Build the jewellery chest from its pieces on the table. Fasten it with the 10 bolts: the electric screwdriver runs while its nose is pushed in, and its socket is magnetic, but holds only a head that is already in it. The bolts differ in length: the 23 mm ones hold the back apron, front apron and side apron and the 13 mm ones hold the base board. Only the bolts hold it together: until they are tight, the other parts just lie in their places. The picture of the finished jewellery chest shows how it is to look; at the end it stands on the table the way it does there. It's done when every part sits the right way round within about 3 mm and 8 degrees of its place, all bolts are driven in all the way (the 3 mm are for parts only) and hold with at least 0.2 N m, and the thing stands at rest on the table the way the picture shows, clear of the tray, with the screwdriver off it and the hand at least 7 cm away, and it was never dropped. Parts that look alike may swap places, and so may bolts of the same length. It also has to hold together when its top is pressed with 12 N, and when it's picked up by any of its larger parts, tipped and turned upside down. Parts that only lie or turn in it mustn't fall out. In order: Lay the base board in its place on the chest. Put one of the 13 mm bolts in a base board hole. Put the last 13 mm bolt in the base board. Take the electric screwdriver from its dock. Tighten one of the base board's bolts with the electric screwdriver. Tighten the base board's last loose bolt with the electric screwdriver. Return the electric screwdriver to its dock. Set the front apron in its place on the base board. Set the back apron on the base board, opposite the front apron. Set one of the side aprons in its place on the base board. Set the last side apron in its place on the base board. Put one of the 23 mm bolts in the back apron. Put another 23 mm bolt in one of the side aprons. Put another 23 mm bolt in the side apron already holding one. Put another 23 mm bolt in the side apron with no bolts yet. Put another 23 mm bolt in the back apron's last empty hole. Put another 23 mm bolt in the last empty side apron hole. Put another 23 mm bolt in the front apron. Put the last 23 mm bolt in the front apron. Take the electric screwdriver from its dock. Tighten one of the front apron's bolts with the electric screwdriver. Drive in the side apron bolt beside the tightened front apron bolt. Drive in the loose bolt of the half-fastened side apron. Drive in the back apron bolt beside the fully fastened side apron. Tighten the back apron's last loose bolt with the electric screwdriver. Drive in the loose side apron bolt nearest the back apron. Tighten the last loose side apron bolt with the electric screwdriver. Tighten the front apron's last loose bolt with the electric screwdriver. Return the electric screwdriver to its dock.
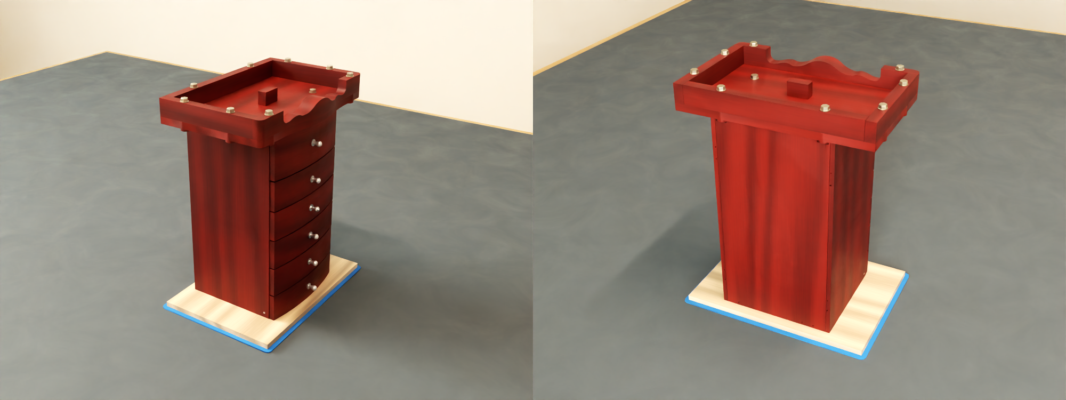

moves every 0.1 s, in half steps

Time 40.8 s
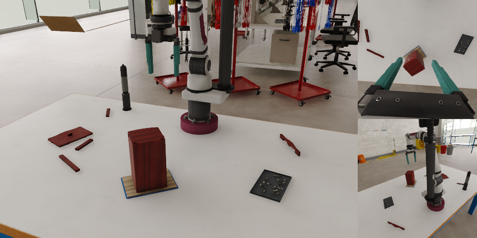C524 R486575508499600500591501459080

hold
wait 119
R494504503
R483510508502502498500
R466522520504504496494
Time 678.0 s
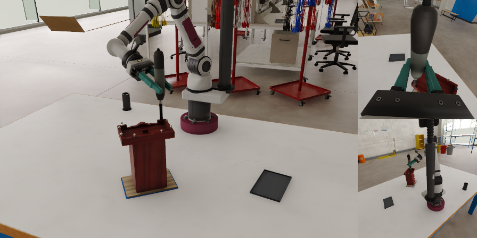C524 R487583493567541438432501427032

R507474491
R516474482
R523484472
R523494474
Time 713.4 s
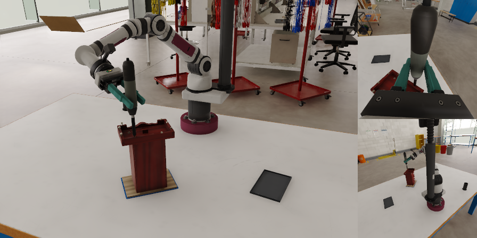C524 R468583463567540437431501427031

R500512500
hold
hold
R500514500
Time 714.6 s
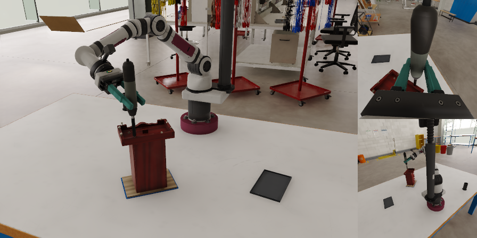C524 R468584463567540438431501427031

hold
hold
hold
R500512500
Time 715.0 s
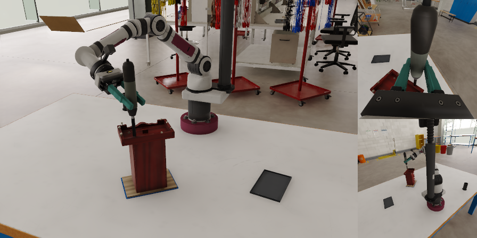C524 R468584463567540437431501427031

hold
hold
hold
R500512500
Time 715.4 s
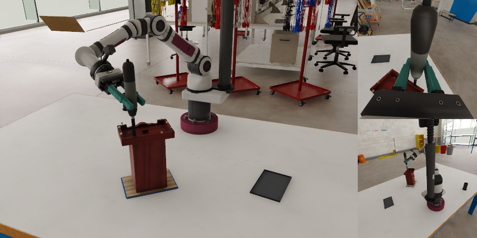C524 R468584463567540437431501427031

hold
hold
hold
hold
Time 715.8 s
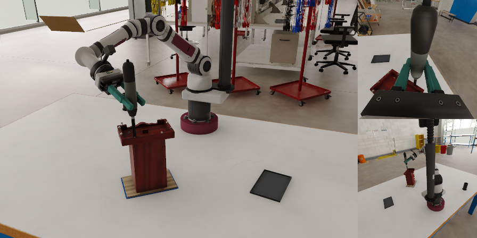C524 R468584463567540437431501427031

R500512500
hold
hold
hold
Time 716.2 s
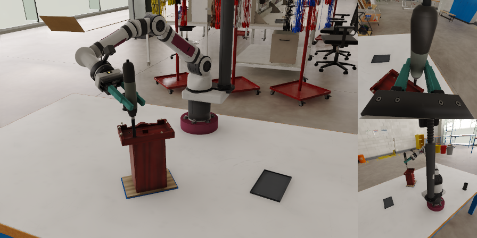C524 R468584463567540437431501427031

R500512500
hold
hold
R500512500
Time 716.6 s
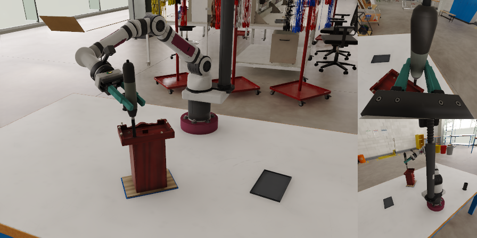C524 R468584463567540437431501427031

hold
hold
R500512500
hold
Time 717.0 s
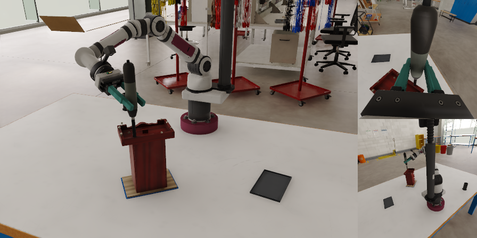C524 R468584463567540438432501427032

R500512500
hold
hold
hold
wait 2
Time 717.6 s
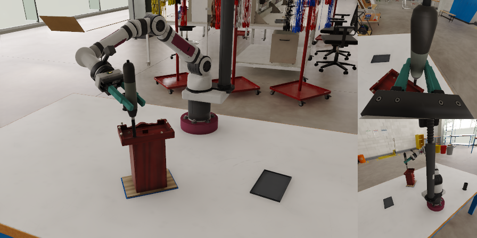C524 R468584463567540437431501427032

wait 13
R500510500
R500508500
R500502500
R500494500
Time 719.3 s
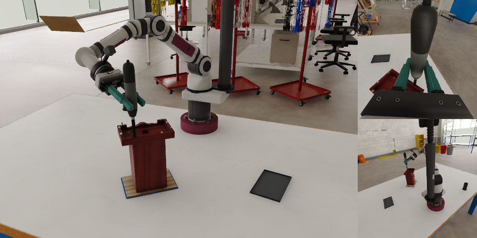C524 R468584463567540437431501427032

R500488500
R494482501
R481474504
R467476506
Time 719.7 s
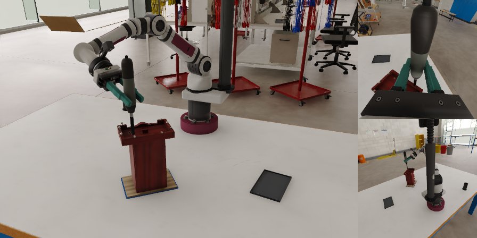C524 R467581463567541438431501427032

R459488507
R459498509
R471504507
R486506502
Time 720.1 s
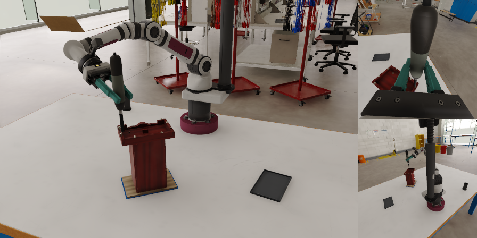C524 R459580465567541438432501427032

R496504500
hold
hold
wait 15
R500502500
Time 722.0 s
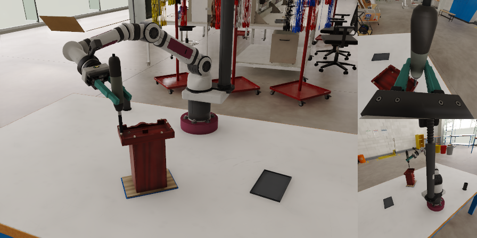C524 R459580465567541438431501427032

R500506502
R500510502
R500512502
R500516500
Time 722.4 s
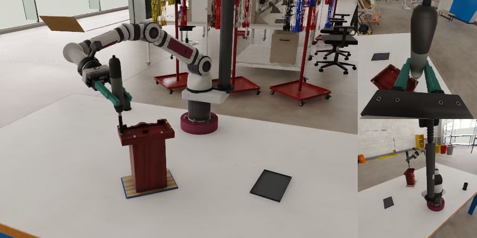C524 R459582465567540437431501427032

R500516500
R500512500
hold
hold
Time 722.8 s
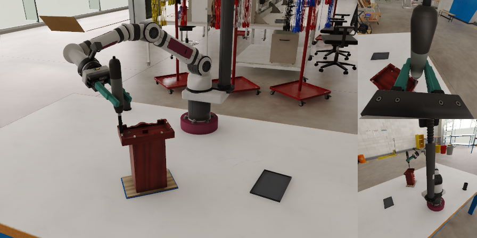C524 R459582465567540437431500427032

R500512498502500500500
R500510500
R500510500
R500510500
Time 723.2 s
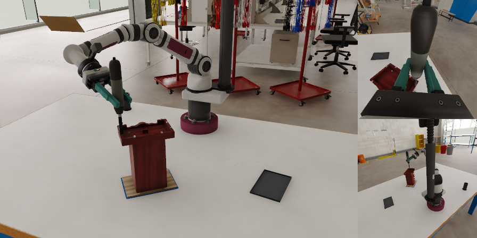C524 R459583465567540437431500427032

R500512500
hold
hold
R500512500
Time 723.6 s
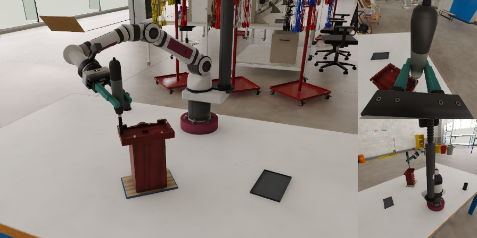C524 R459583465567540437431500427032

hold
R500512500
hold
hold
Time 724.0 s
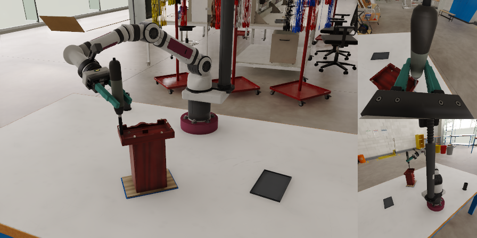C524 R459583465567540437431500427032

R500512500
hold
R500512500
hold
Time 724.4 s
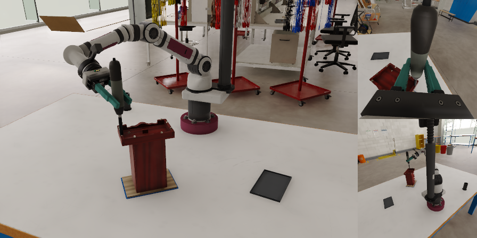C524 R459583465567540437431500427032

R500512500
hold
R500512500
hold
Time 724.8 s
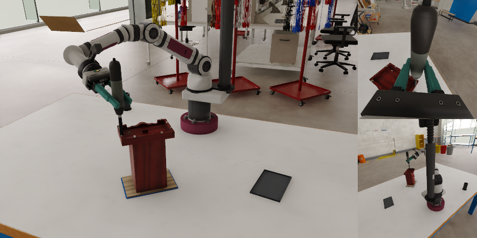C524 R459583465567540437431500427032

R500514500
hold
R500512500
hold
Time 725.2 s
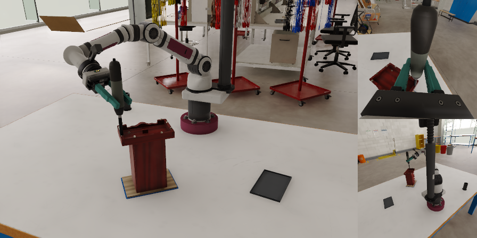C524 R459584465567540437431500427032

hold
R500512500
hold
R500514500
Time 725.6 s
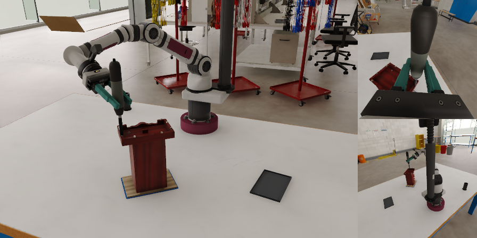C524 R459584465567540437431500427032

hold
R500512500
hold
hold
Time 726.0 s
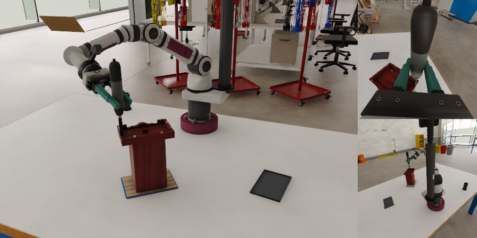C524 R459584465567540437431500427032

R500512500
hold
R500512500
hold
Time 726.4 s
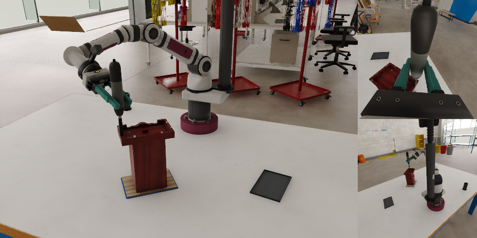C524 R459584465567540437431500427032

R500512500
hold
R500512500
R500514500
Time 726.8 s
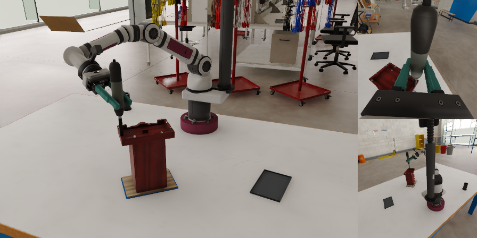C524 R459584465567540437431501427032

hold
R500512500
hold
hold
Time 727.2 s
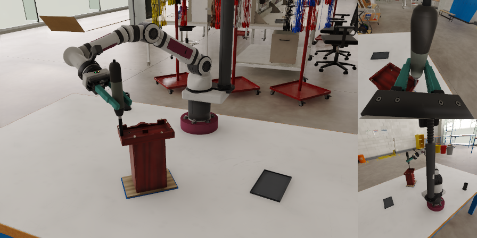C524 R459584465567540438432500427032

hold
R500512500
hold
hold
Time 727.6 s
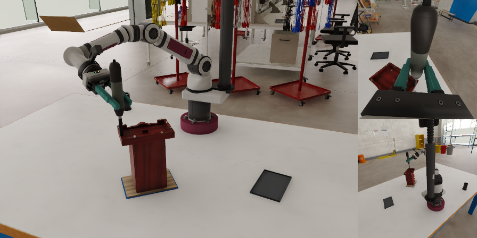C524 R459584465567540437431500427032

hold
hold
hold
hold
R500514500
hold
R500512500
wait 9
R500510500
R500506500
R500500500
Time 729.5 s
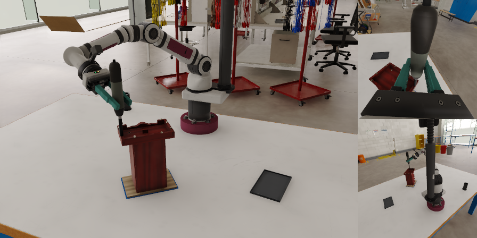C524 R458584465567540437431501427032

R502494500
R500486502
R499480508
R493472523
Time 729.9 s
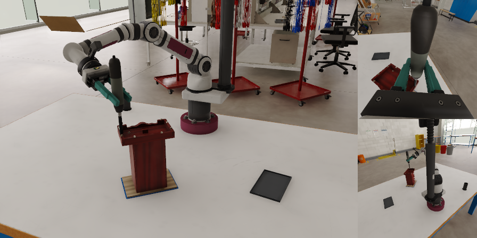C524 R458581466567541438431501427032

R488476539
R487486547
R487498547
R490504531
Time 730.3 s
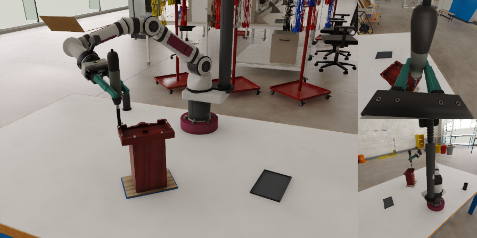C524 R456579475566541437431501428032

R494506517
hold
hold
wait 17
R500500500
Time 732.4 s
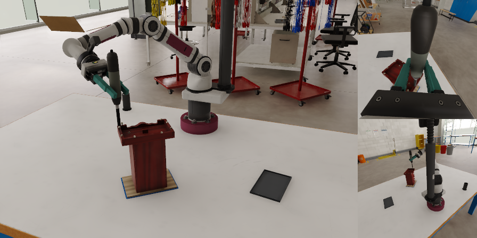C524 R455580476567541438431501427032

R500504500
R500510498
R500512500
R500512500
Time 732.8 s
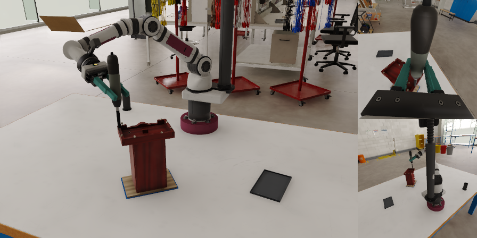C524 R455582476567541438431501427032

R500512500
R500514500
hold
hold
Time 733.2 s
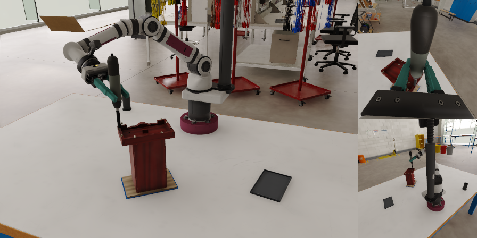C524 R455583476567541438431501427032

R500510500
hold
R500512500
hold
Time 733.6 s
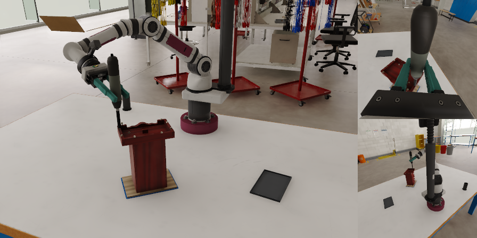C524 R455583476567541437431501427032

hold
hold
hold
hold
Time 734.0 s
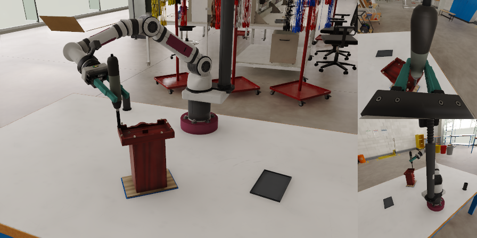C524 R455583476567541438431501427032

hold
R500512500
hold
hold
